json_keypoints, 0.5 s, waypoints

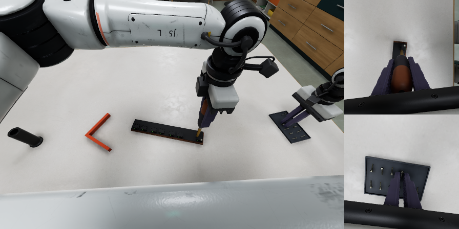R 409 -529 15, 0 0 -100, 98 20 0, 9. L 357 -118 168, 0 0 -100, -100 0 0, 32. Base. Camera 141 -4 520, 56 -3 -83, -5 -100 0
{"right": {"points": [408.7, -529.1, 135.4, 394.9, -532.3, 15.4, 423.0, -526.4, 15.5]}, "left": {"points": [357.2, -117.1, 287.8, 331.2, -117.7, 167.8, 383.2, -117.6, 167.8]}, "base": [0.0, 0.0, 0.000]}

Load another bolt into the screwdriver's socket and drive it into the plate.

{"right": {"points": [407.3, -529.3, 134.0, 396.6, -531.6, 14.0, 418.6, -527.2, 14.1]}, "left": {"points": [357.2, -117.0, 289.4, 336.1, -117.8, 169.4, 378.2, -117.0, 169.4]}, "base": [0.0, -0.1, 0.000]}
